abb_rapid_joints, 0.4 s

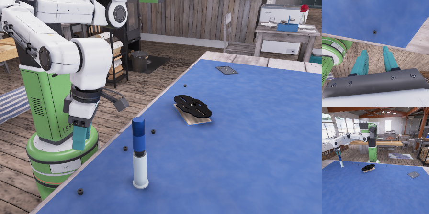R joints 103 99 -104 85 -89 87 -44, 546 -474 189, -21 -9 -97, 42 -91 0, 38. Torso joints 393. Base. Camera 951 -876 557, -37 81 -46, 91 41 0
MoveAbsJ [103.0,98.8,-103.5,84.6,-89.0,86.6,-44.1], vmax, fine, tool0;
g_MoveTo 38.4;
Set_torso [393.2];
Set_base [0.0,0.0,0.0];

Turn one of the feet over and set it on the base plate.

MoveAbsJ [99.1,91.0,-110.4,77.1,-93.5,83.3,-33.5], vmax, fine, tool0;
Set_base [0.0,-0.1,0.0];
